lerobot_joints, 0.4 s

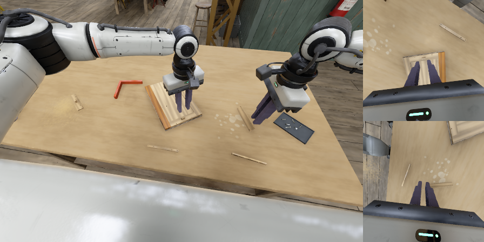R joints 99 50 -99 109 -85 86 -36, 434 -218 152, -1 0 -100, 100 9 -1, 13. L joints 91 18 -98 86 92 -82 101, 485 50 106, 0 -1 -100, -56 83 -1, 26. Torso joints 336. Base. Camera 139 10 532, 54 8 -84, 14 -99 0
{"right_j1.pos": 98.7, "right_j2.pos": 49.7, "right_j3.pos": -98.9, "right_j4.pos": 109.1, "right_j5.pos": -84.9, "right_j6.pos": 85.9, "right_j7.pos": -36.5, "right_grip.pos": 10, "left_j1.pos": 91.3, "left_j2.pos": 18.0, "left_j3.pos": -98.3, "left_j4.pos": 85.5, "left_j5.pos": 92.0, "left_j6.pos": -81.9, "left_j7.pos": 101.4, "left_grip.pos": 20, "t1.pos": 335.6, "forward.pos": 0.0, "left.pos": 0.0, "turn_left.pos": 0.0}

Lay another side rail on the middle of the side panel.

{"right_j1.pos": 95.9, "right_j2.pos": 48.8, "right_j3.pos": -101.0, "right_j4.pos": 100.0, "right_j5.pos": -87.1, "right_j6.pos": 82.9, "right_j7.pos": -11.4, "right_grip.pos": 10, "left_j1.pos": 91.7, "left_j2.pos": 18.1, "left_j3.pos": -98.1, "left_j4.pos": 85.5, "left_j5.pos": 92.3, "left_j6.pos": -82.3, "left_j7.pos": 101.3, "left_grip.pos": 20, "t1.pos": 332.5, "forward.pos": 0.0, "left.pos": 0.0, "turn_left.pos": 0.0}
